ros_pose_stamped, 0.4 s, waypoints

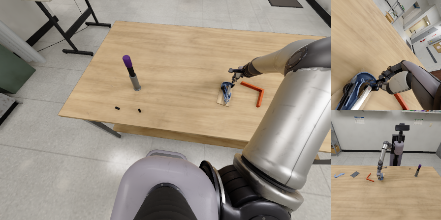R 605 -332 63, -4 -2 -100, 97 -25 -4, 4, tips 13 30 104, 20 45 105, 5 48 105, -9 36 47. Base. Head 8 64. Camera 113 7 566, 43 6 -90, 14 -99 0
pose: {position: {x: 0.6052, y: -0.3323, z: 0.0627}, orientation: {x: -0.790, y: -0.613, z: 0.021, w: 0.007}}
gripper: {position: 0.0040}
thumb: {thumb_x: 0.0130, thumb_y: 0.0298, thumb_z: 0.1045}
index: {index_x: 0.0203, index_y: 0.0453, index_z: 0.1053}
middle: {middle_x: 0.0049, middle_y: 0.0475, middle_z: 0.1053}
ring: {ring_x: -0.0085, ring_y: 0.0359, ring_z: 0.0471}
base: {forward: 0.0000, left: 0.0000, turn_left: 0.000}
head: {pan: 0.138, tilt: 1.117}

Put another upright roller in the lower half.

pose: {position: {x: 0.6054, y: -0.3315, z: 0.0581}, orientation: {x: -0.790, y: -0.613, z: 0.020, w: 0.007}}
gripper: {position: 0.0000}
thumb: {thumb_x: 0.0136, thumb_y: 0.0405, thumb_z: 0.1012}
index: {index_x: 0.0189, index_y: 0.0398, index_z: 0.1032}
middle: {middle_x: 0.0048, middle_y: 0.0410, middle_z: 0.1024}
base: {forward: 0.0000, left: -0.0001, turn_left: 0.000}
